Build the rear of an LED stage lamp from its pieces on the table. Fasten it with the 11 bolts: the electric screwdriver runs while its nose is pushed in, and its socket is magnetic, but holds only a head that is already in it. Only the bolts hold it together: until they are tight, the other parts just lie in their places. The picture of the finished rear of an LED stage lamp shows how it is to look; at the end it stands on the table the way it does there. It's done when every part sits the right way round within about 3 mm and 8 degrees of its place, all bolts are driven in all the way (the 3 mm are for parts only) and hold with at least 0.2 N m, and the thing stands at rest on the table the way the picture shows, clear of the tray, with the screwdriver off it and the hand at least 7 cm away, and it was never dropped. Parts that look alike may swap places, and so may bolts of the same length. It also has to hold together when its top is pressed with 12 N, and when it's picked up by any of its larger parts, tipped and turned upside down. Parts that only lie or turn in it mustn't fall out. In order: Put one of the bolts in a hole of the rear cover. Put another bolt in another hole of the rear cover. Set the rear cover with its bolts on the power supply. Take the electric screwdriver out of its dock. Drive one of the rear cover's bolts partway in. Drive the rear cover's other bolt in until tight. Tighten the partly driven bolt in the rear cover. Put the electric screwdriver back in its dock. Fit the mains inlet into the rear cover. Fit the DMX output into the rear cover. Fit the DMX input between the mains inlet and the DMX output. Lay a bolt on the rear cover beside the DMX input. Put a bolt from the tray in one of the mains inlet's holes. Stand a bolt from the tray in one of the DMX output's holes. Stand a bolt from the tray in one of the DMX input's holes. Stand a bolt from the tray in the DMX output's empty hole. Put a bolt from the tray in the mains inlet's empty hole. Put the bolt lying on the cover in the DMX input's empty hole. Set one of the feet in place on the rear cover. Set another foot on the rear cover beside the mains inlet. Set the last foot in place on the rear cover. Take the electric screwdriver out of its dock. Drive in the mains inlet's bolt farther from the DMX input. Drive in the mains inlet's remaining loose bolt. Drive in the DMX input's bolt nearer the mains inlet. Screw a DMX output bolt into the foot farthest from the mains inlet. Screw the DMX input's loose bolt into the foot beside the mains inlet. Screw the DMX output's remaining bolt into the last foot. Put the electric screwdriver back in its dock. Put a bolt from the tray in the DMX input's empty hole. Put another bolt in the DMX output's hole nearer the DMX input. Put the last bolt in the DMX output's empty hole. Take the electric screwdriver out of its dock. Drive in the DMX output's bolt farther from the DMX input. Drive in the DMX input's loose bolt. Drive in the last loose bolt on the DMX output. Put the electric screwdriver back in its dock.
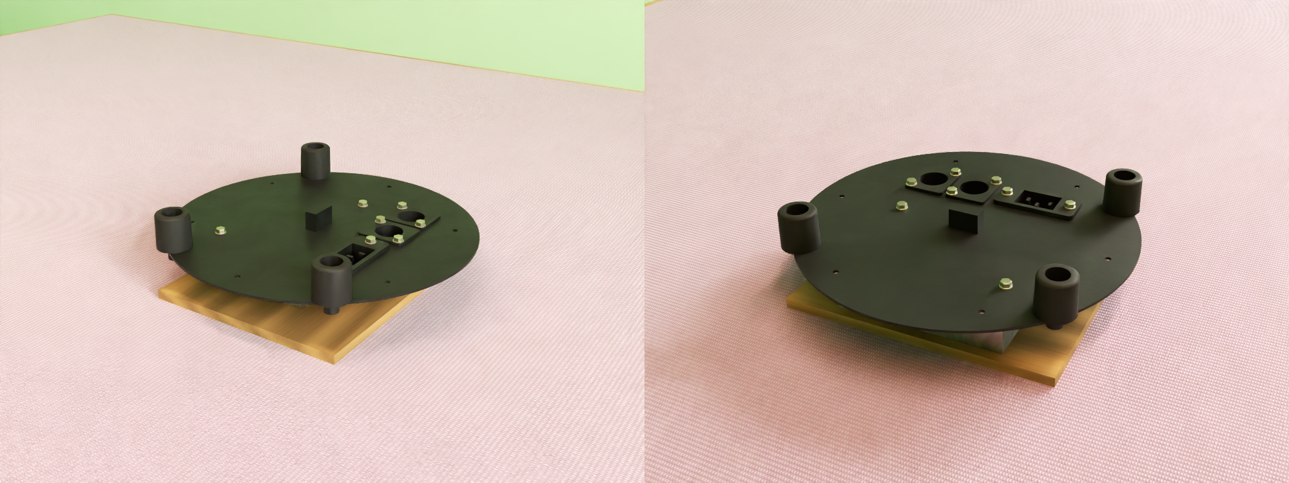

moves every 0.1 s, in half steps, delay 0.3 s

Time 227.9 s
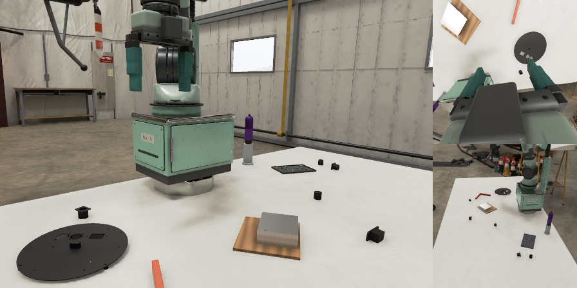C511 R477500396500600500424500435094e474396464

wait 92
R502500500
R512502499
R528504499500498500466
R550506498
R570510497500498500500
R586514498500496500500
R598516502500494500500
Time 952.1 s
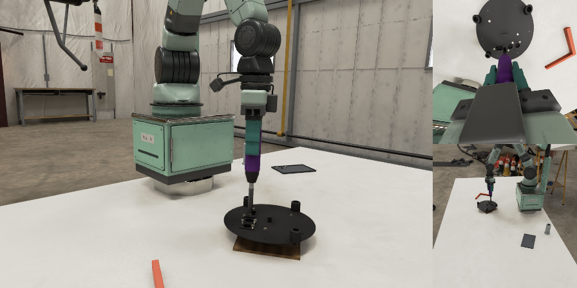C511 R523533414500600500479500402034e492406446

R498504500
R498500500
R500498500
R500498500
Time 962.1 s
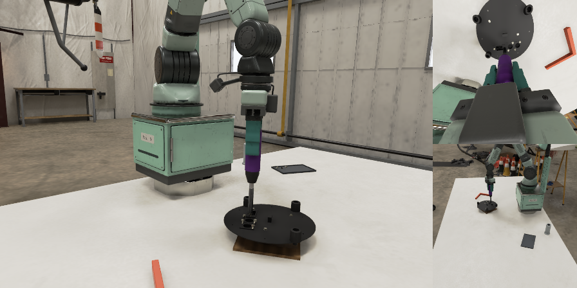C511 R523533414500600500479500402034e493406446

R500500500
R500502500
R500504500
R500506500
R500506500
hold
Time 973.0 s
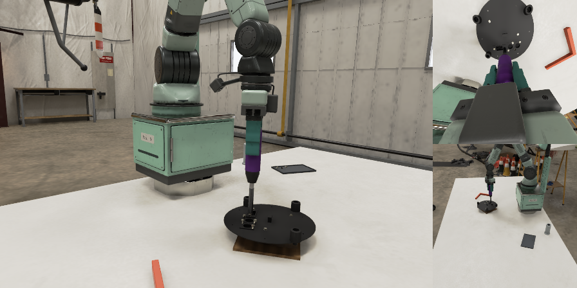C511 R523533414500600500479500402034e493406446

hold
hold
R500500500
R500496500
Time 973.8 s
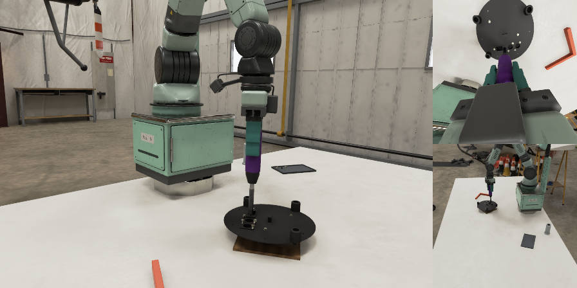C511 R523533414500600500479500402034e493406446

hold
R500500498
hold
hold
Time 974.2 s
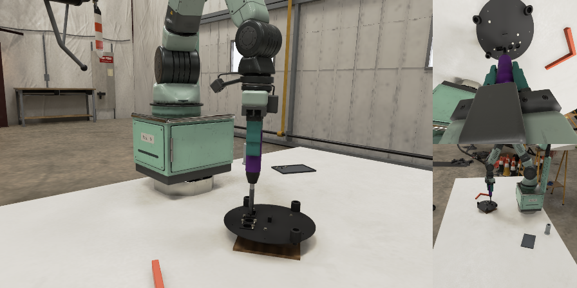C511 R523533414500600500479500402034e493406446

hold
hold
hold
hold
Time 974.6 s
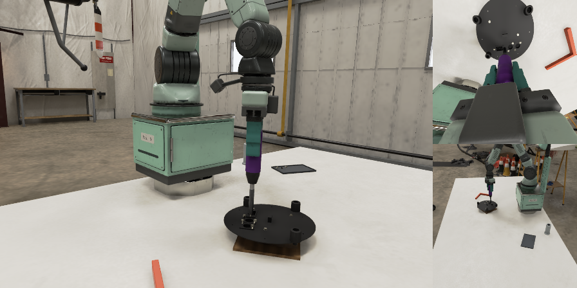C511 R523533414500600500479500402034e493406446

hold
R502502500
R502506502
R502508502
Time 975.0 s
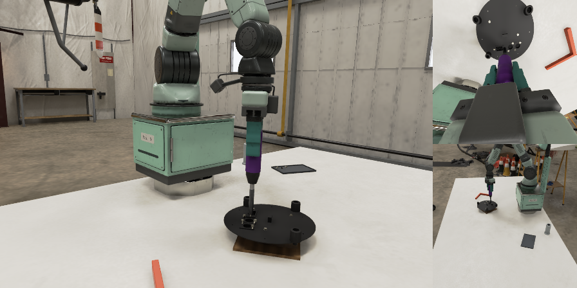C511 R523533414500600500479500402034e493406446

R500508500
hold
hold
R502506502
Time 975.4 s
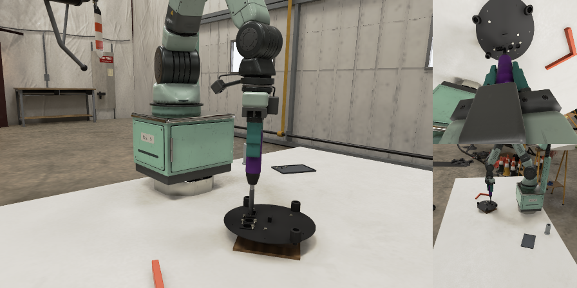C511 R524534414499600500479500402034e494406445

hold
R502506500
hold
R500508500
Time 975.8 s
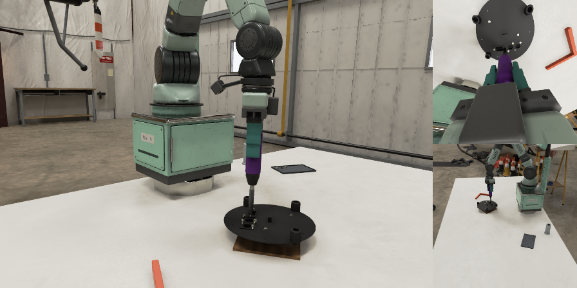C511 R524534414499600500479499402034e494406445

hold
hold
hold
hold
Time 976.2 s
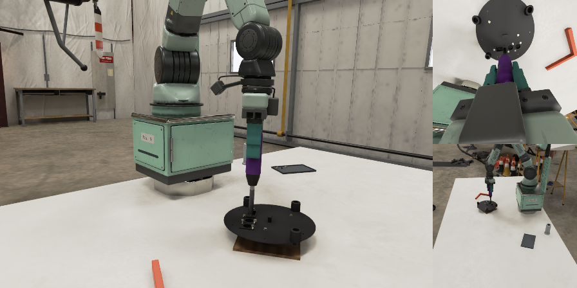C511 R524534414500600500479500402034e493406445

R500508502
hold
hold
hold
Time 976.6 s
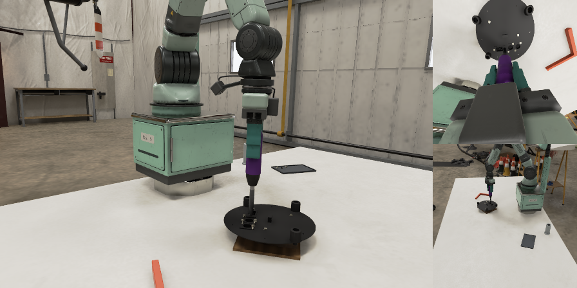C511 R524535414500600500479500402034e494407445

hold
R500506500
hold
hold
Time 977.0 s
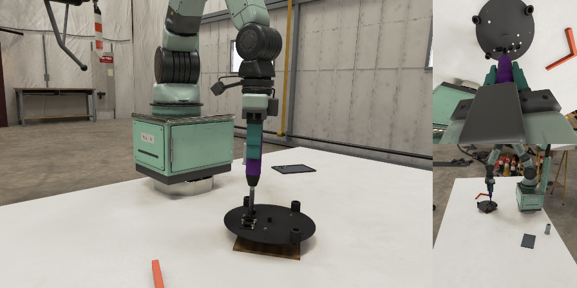C511 R524535414500600500479500402034e494407445

hold
hold
hold
hold
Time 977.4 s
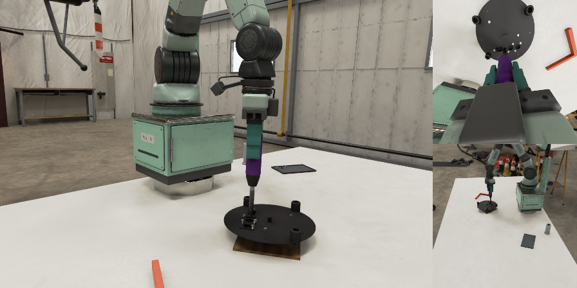C511 R524535414499600500479500402034e494407445

R500508500
hold
hold
hold
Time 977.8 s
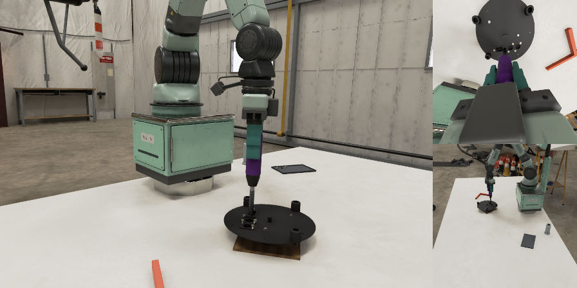C511 R524535414500600500479500402034e494407445

hold
hold
R500508502
hold
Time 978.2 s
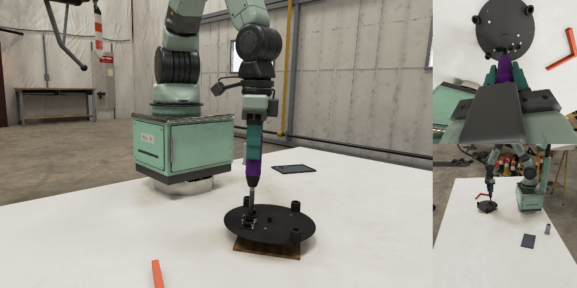C511 R524535414500600500479500402034e494407445

hold
R500506500
hold
hold
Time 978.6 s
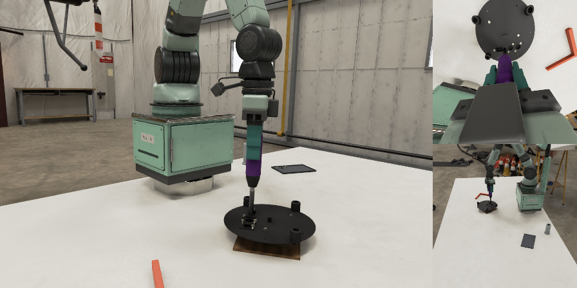C511 R524535414499600500479500402034e494407445

R500508502
hold
hold
hold
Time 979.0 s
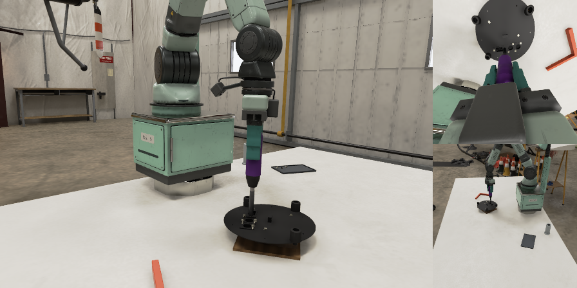C511 R524535414500600500479500402034e494407444

hold
hold
hold
R500508500
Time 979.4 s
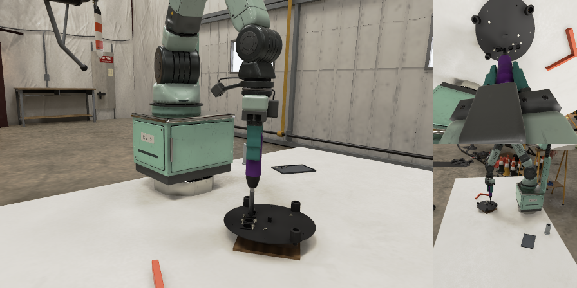C511 R524536414499600500479499402034e494407445

hold
hold
hold
hold
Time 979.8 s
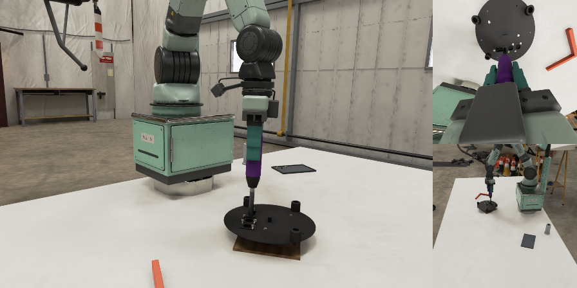C511 R524536414499600500479500402034e494407444

hold
hold
hold
hold
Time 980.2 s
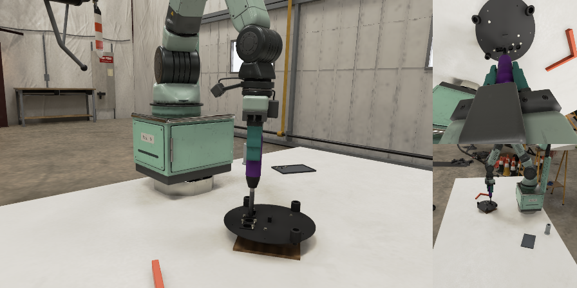C511 R524536414499600500480500402034e494407444

hold
hold
hold
hold
Re512504499
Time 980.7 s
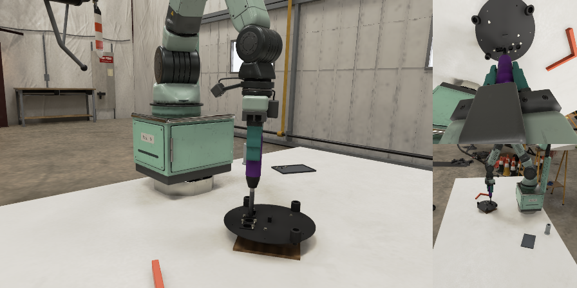C511 R524536414499600500479500402034e494407444

hold
hold
hold
hold
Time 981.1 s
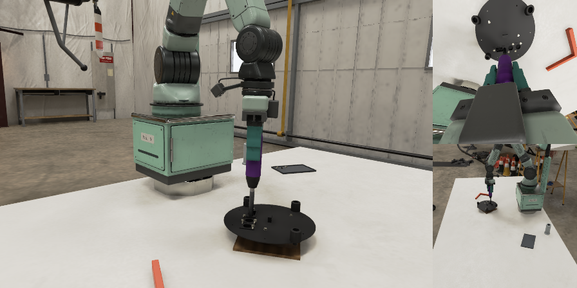C511 R524536414499600500479500402034e495407445

hold
hold
hold
hold
hold
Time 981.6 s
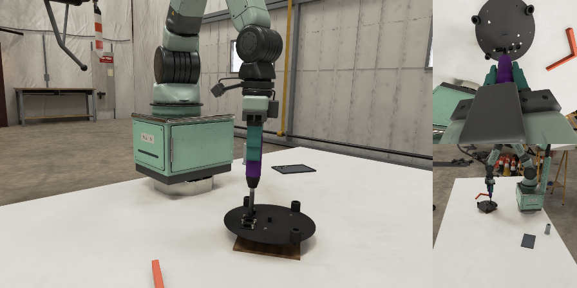C511 R524536414499600500479500402034e495407445

hold
hold
hold
hold
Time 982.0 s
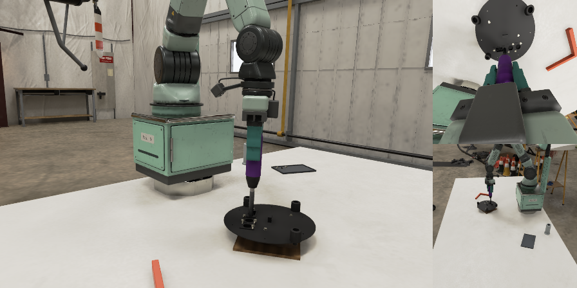C511 R524536414499600500479500402034e495407445

hold
hold
hold
hold
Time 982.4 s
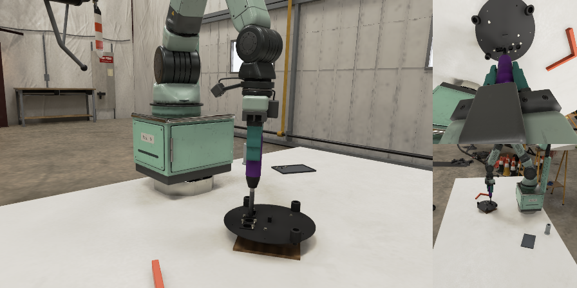C511 R524536414499600500479500402034e495407445

hold
hold
hold
hold
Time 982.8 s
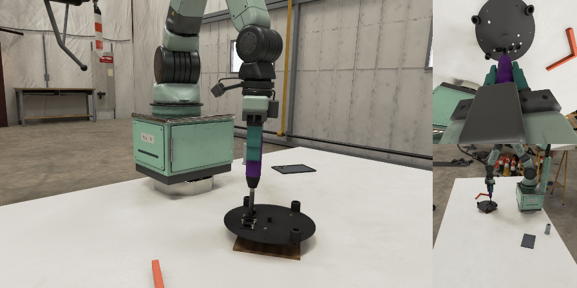C511 R524536414499600500479500402034e495407445

hold
hold
hold
hold
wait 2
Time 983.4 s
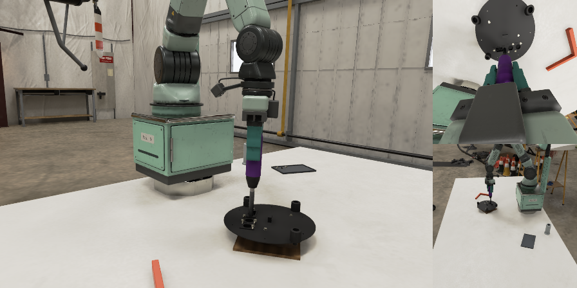C511 R524536414499600500479500402034e495407445

hold
hold
R500504502
R500500502
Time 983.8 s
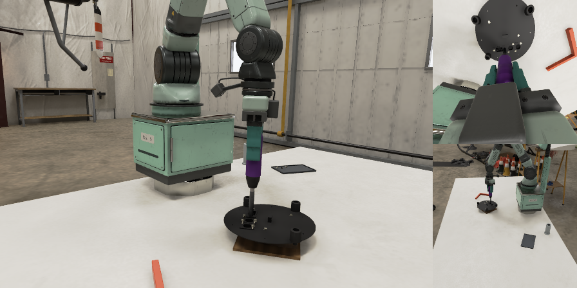C511 R524536414499600500479500402034e495407445

R500494500
R498488500
R494484498
R490478494
